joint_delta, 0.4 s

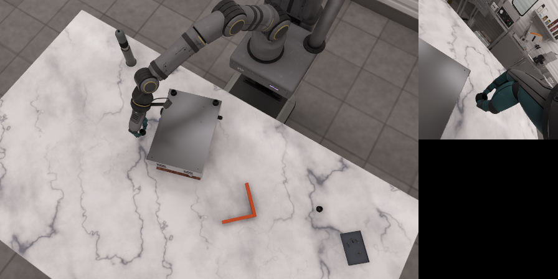R joints 24 43 2 66 21 38 -36, 633 -185 968, 0 0 -100, 100 0 0, 9, tips 13 23 105, 13 51 106, 5 37 54. Torso joints 539. Base. Camera 843 228 2072, -27 -17 -95, -54 84 0

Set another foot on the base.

R399564461391459521616491t500508498i501492498m500500500 B500500500
